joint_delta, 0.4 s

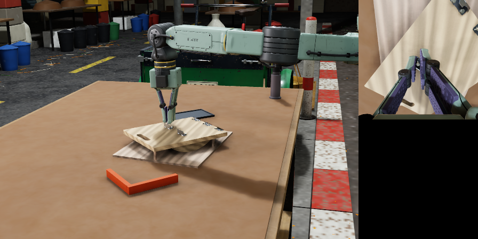R joints -49 97 91 73 82 93 68, 819 135 72, -4 0 -100, -100 3 4, 6. Torso joints 611. Base. Camera 386 1511 483, 27 -92 -28, -96 -27 -2

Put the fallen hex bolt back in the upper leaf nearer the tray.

R500498502502502497497495 B500500500
